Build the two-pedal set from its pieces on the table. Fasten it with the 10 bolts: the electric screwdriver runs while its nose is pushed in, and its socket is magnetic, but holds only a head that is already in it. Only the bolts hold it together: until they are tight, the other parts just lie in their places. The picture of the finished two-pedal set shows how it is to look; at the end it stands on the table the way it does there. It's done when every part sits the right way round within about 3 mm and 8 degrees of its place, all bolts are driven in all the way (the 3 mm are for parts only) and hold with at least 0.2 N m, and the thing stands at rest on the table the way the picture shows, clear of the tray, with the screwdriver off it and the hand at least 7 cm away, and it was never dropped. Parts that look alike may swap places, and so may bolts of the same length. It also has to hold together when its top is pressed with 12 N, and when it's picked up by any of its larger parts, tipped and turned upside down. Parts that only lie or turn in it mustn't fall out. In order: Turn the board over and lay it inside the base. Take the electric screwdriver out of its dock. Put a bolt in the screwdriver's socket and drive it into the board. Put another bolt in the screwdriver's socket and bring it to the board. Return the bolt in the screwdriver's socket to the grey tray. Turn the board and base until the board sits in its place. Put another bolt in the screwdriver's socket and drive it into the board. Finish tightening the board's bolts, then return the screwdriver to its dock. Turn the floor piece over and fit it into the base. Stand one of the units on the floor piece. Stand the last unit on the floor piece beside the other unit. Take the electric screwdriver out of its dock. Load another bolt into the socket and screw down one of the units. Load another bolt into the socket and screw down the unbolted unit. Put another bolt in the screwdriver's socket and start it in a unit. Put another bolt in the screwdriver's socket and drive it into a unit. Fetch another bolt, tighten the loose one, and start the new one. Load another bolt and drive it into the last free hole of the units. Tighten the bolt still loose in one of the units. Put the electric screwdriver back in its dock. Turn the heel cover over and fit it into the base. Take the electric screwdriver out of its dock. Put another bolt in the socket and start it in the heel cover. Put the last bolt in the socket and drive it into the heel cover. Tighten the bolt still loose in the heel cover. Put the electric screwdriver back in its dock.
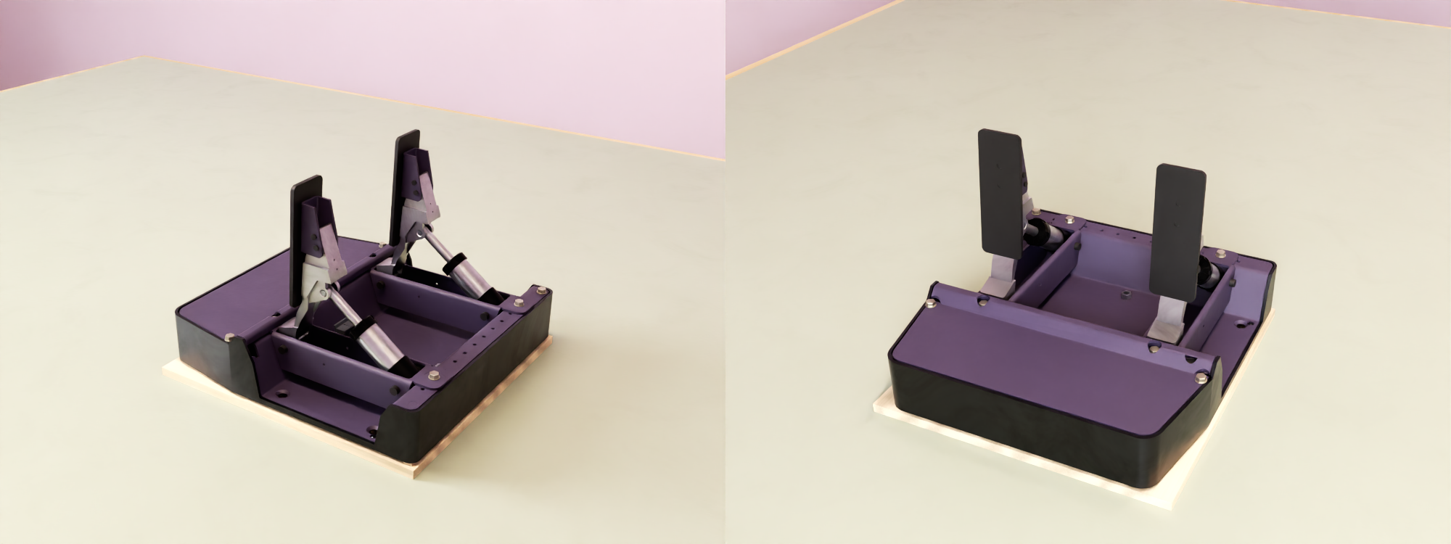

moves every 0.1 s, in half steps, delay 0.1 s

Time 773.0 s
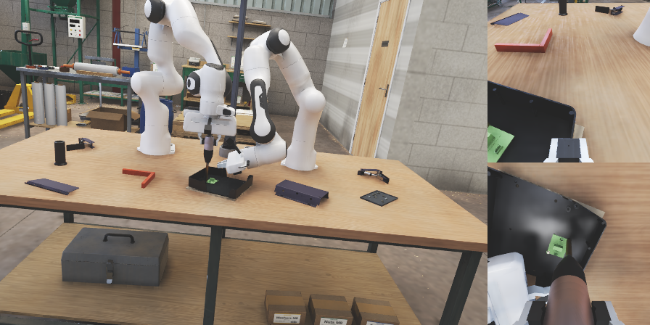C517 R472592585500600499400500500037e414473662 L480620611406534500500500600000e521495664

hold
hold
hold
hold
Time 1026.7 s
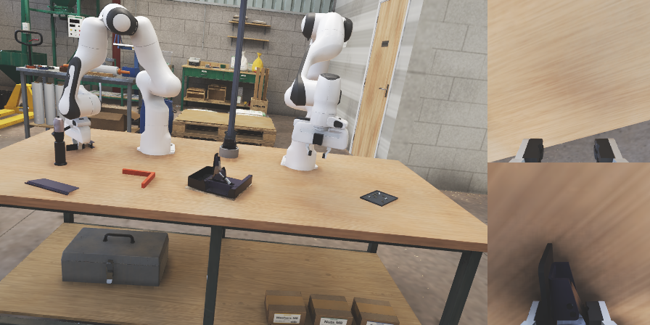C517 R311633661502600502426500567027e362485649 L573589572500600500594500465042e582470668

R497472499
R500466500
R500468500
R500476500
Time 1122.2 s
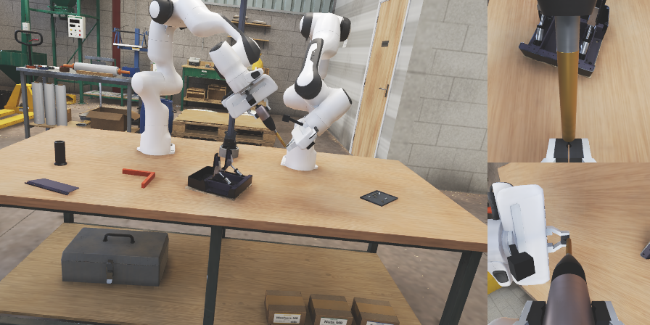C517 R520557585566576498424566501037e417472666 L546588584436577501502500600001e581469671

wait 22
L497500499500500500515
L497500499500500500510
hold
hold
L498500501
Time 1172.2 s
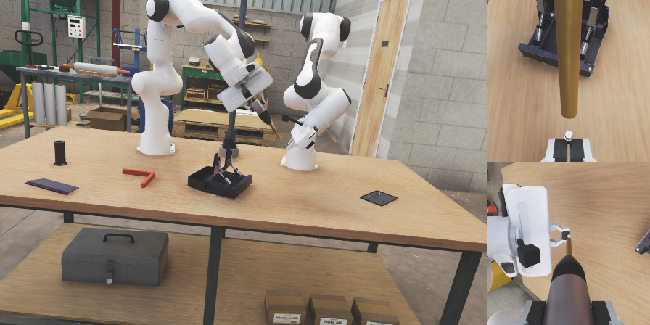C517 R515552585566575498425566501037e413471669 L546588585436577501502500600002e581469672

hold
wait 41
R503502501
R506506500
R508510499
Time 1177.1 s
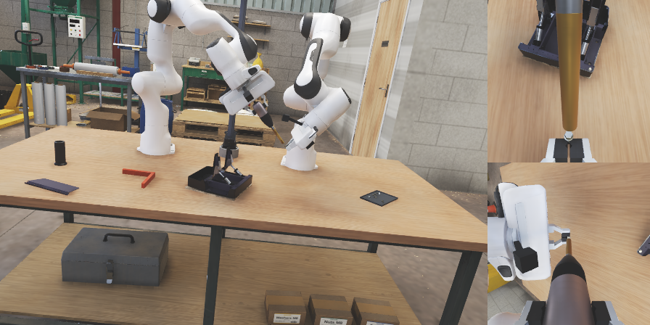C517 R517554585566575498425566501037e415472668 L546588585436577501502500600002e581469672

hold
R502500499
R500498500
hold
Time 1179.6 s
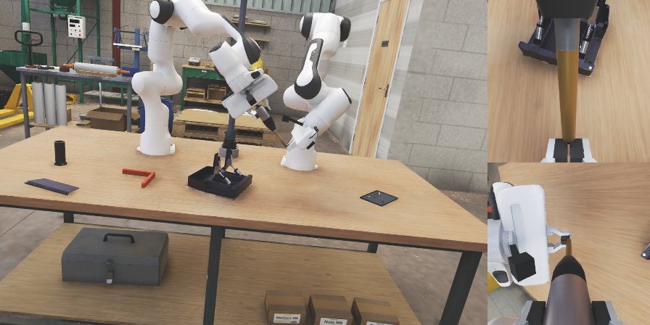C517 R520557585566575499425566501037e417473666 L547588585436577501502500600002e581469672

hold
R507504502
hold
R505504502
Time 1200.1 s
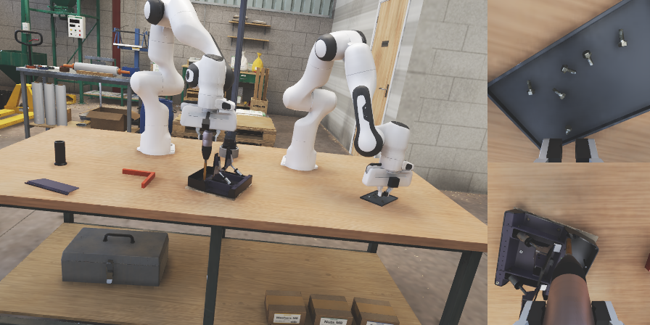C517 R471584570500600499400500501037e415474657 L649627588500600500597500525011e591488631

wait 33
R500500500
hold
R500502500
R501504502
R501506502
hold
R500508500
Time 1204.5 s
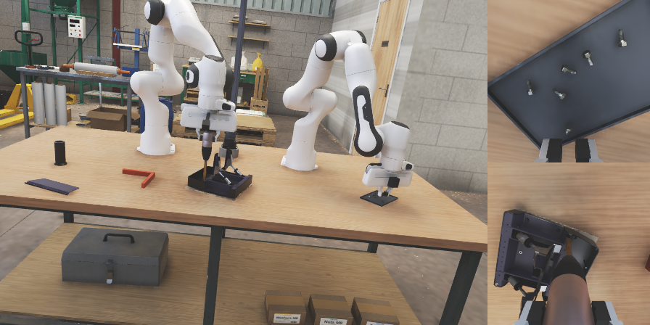C517 R471584570499600499400499501037e416475657 L649627588500600500597500525011e591488631

hold
hold
hold
hold
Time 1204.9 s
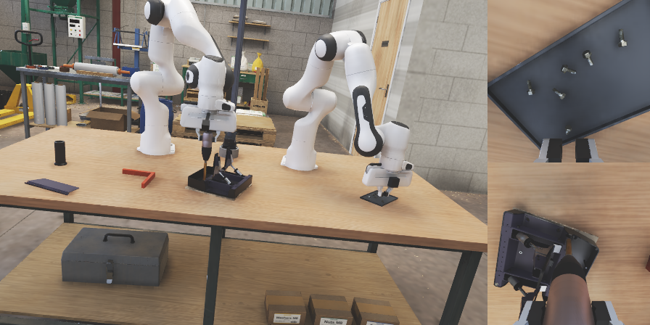C517 R471584570500600499400500501037e416475657 L649627588500600500597500525011e591488631

hold
hold
hold
hold
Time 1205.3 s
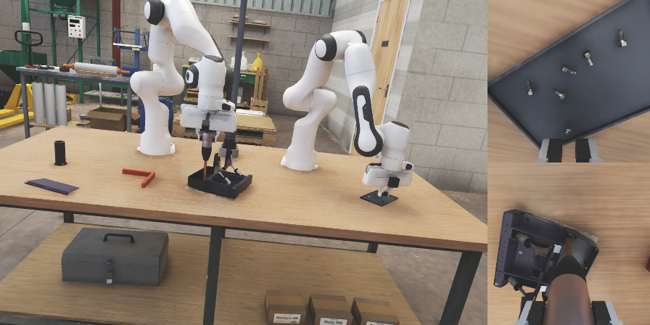C517 R471584570500600499400500501037e416475657 L649627588500600500597500525011e591488631

hold
hold
hold
hold
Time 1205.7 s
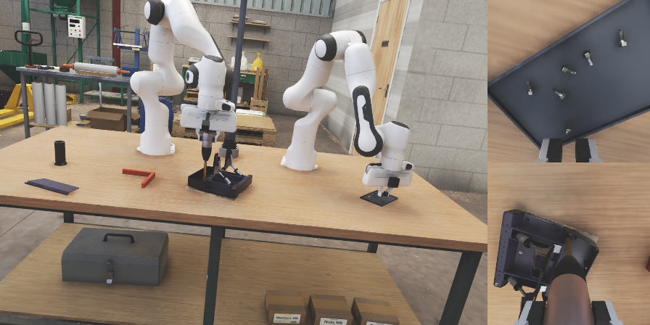C517 R471584570500600499400500501037e416475657 L649627588500600500597500525011e591488631

hold
hold
hold
hold
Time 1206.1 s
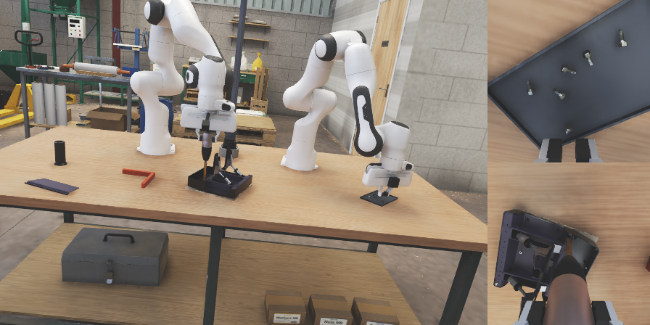C517 R471585570500600499400500501037e416475657 L649627588500600500597500525011e591488631

hold
hold
L500504500
L500508500
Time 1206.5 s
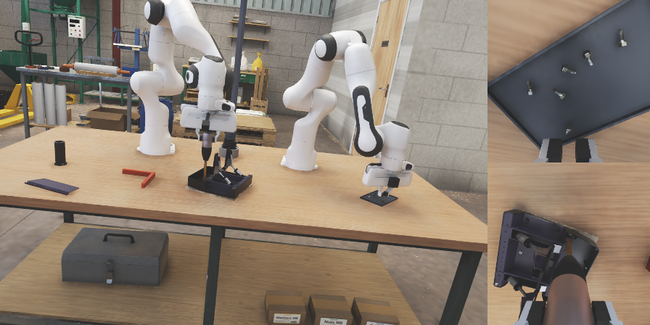C517 R471585570500600499400500501037e416475657 L649627588500600500597500525011e591488631

L501514502
L499516503500502500500
L499518503
L498516501
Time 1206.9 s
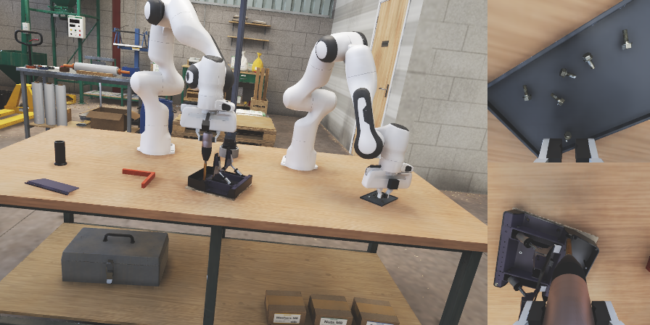C517 R471585570500600499400500501037e416475657 L650629588500600500597500525011e592489629

L500512500
L501508497
L500506500
L500504500
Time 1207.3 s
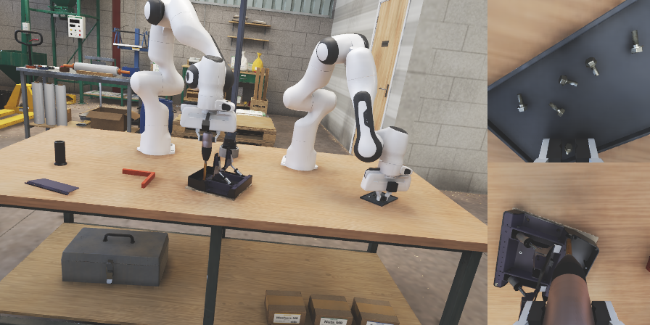C517 R471585570500600499400500501037e416475657 L649632589500600500597500524011e593491628

L500502500
hold
hold
L500500500500500500497
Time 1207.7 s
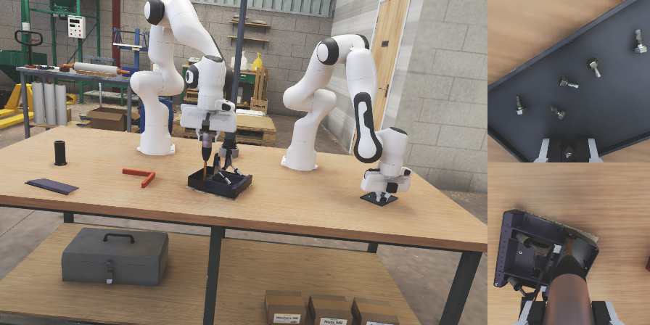C517 R471585570500600499400500501037e416475657 L649633588500600500597500524011e593491627

hold
L500502500500500500497
hold
hold
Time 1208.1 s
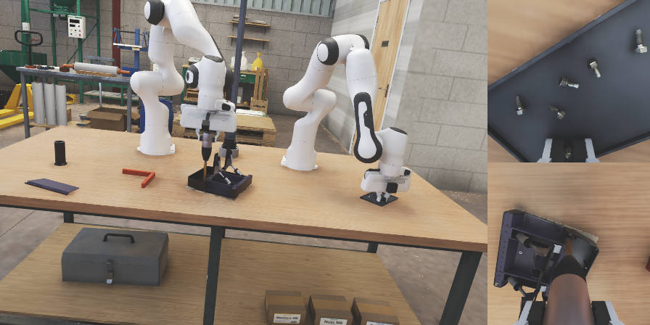C517 R471585570500600499400500501037e416475657 L649633588500600500597500524006e593492627

hold
hold
hold
hold
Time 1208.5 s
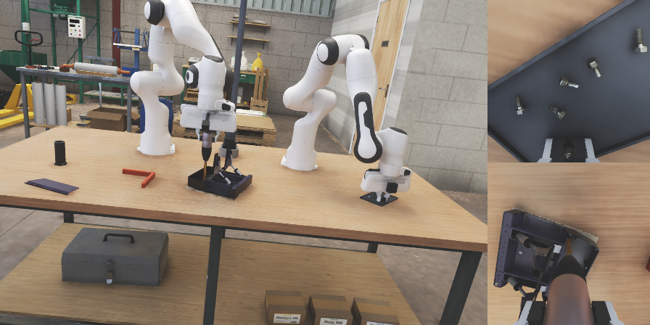C517 R471585570500600499400500501037e416475657 L649633588500600500597500524006e593492627

hold
hold
L500502500500504500500
L500502500500512500500
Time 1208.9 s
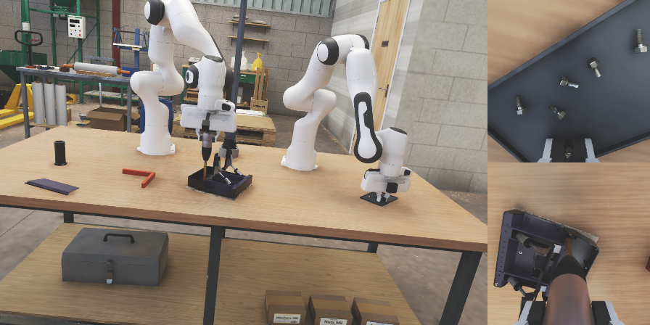C517 R471585570500600499400500501037e416475657 L649633588500600500597500524006e593492627

L500502500500524500500
L502502499500534500500
L502502499500542500500
L503502501500546500500
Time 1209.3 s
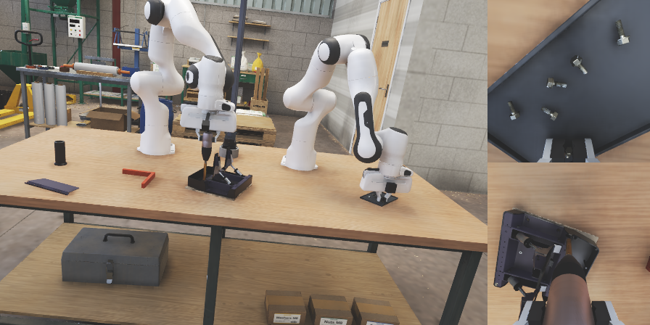C517 R471585570500600499400500501037e416475657 L650633588500600500600500508006e595491628

L501502502500550500500e508498504
L500500500500550500500
L500500500500550500500
L503500501500550500500
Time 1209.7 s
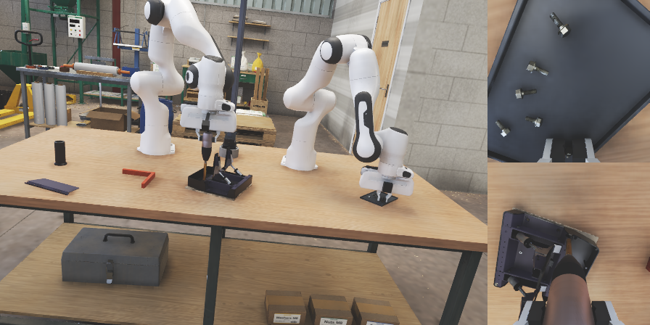C517 R471585570500600499400500501037e416475657 L650633588500600500596500472006e597491629

L502500499500548500500
L502500499500546500500
L500500500500538500500
L501500502500528500500
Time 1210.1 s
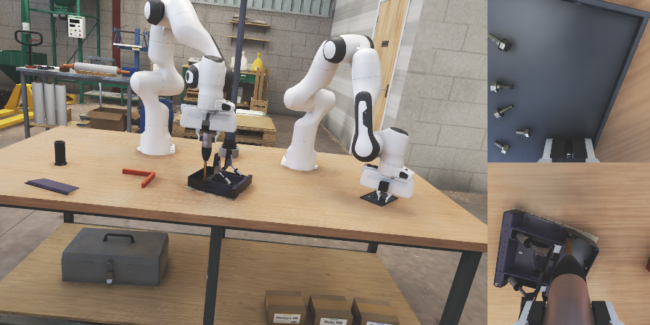C517 R471585570500600499400500501037e416475657 L650633588500600500580500439006e600490631

L500500500500516500500
L502500499500508500500
hold
L501500502500500500505
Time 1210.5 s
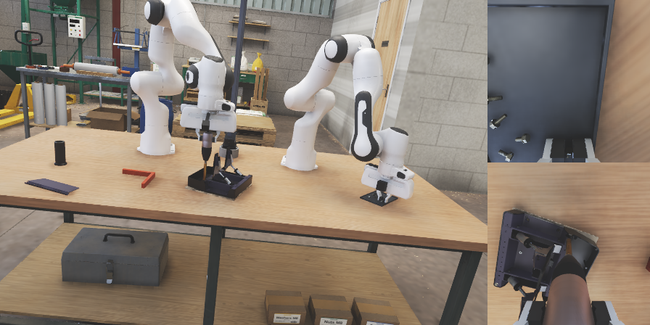C517 R471585570500600499400500501037e416475657 L650633588500600500570500428006e601490632

hold
hold
hold
hold
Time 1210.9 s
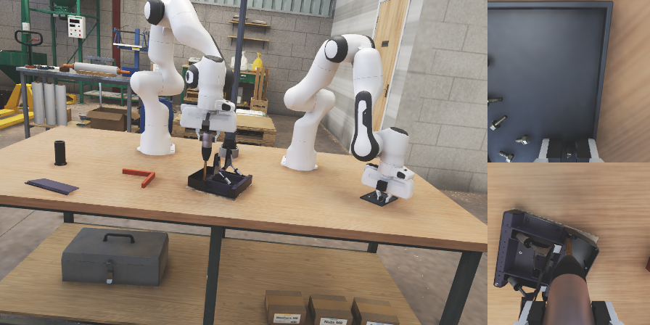C517 R471585570500600499400500501037e416475657 L650633589500600500569500428011e601490632

hold
hold
hold
hold
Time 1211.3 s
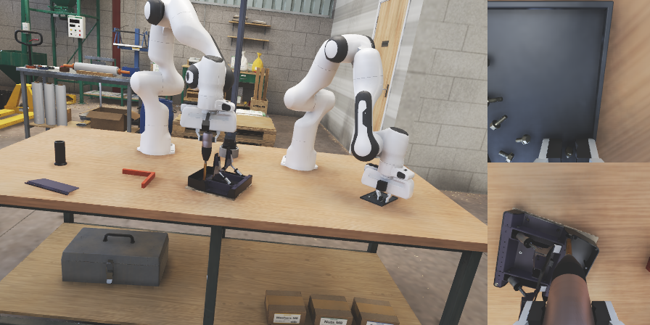C517 R471585570500600499400500501037e416475657 L650633589500600500570500428011e601490632

L499500498
L497500497
L494500496
L491500493
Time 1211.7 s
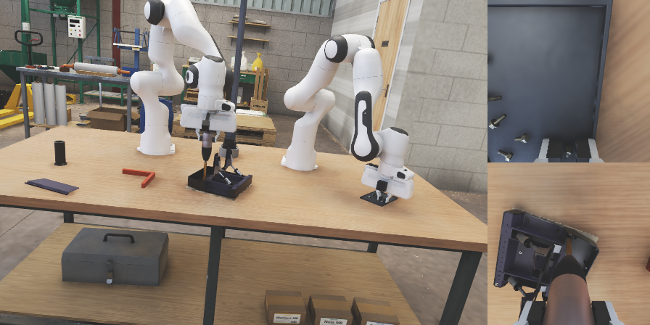C517 R471585570500600499400500501037e416475657 L650633588500600500570500428011e601490632

L490500491
L490500491
L493500492
L493500492
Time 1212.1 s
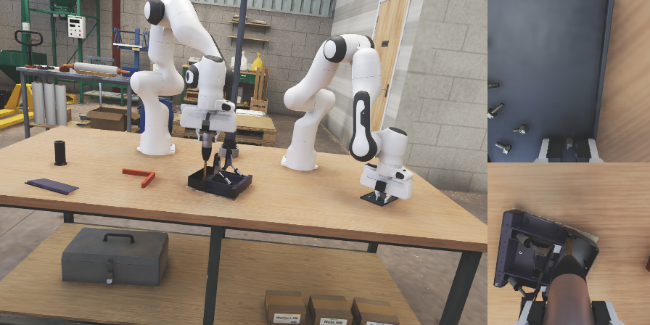C517 R471585570500600499400500501037e416475657 L648633587500600500570500428011e600490631

L494500496
L497502497
hold
hold
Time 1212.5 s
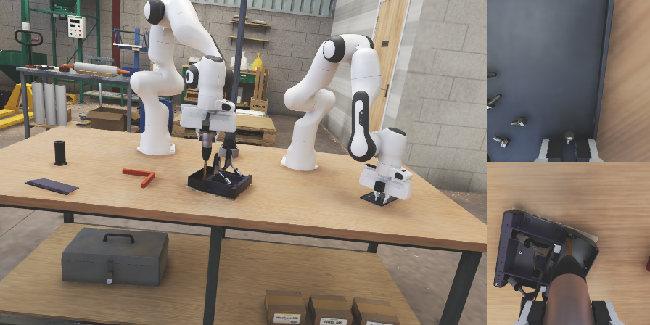C517 R471585570500600499400500501037e416475657 L647633585501600500570500428011e599490631

hold
L500500500500500500497
hold
hold
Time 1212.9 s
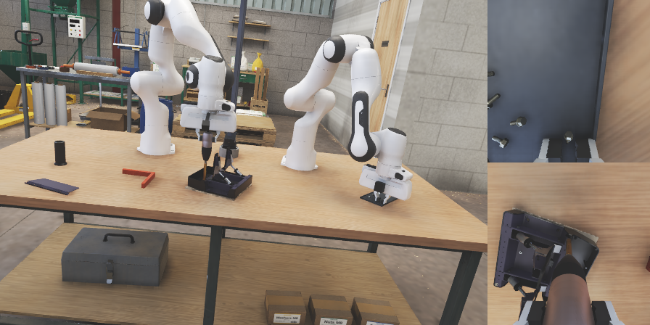C517 R471585570500600499400500501037e416475657 L647633585500600500570500428011e599490631

L498500501500500500497
hold
L500500500
hold
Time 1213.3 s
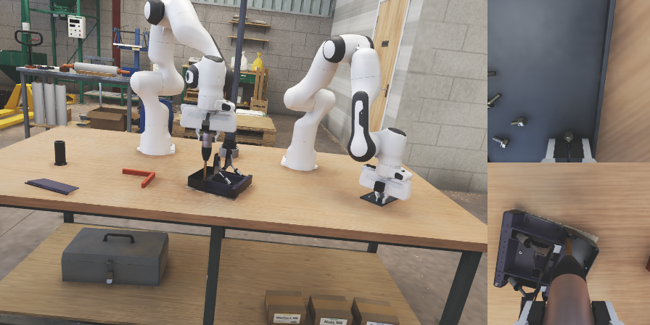C517 R471585570500600499400500501037e416475657 L647633585500600500570500428002e599490631

hold
L500500500500500500506
hold
L500498500
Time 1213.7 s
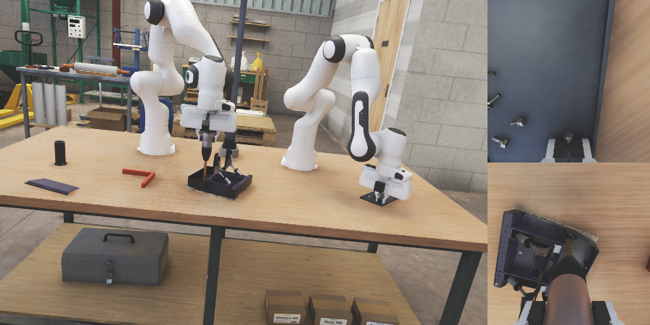C517 R471585570500600499400500501037e416475657 L647633585500600500570500428002e599490631

L500494500
L500488500
L500482500
L498480501
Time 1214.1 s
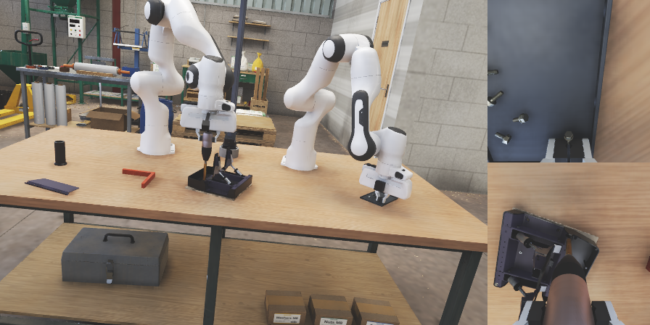C517 R471585570500600499400500501037e416475657 L647632585500600500570500428002e599489632

L500484500
L500490500501500502500
hold
hold
